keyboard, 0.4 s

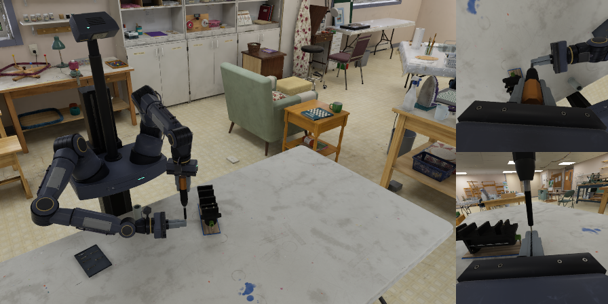R -175 954 1073, 98 6 19, 19 1 -98, 1. L -165 775 1074, 0 100 1, -99 0 11, 28. Base. Camera 1081, 1 50 87, 100 -1 0

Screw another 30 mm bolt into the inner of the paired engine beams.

R> x1 L> r3 w1 q1 x28
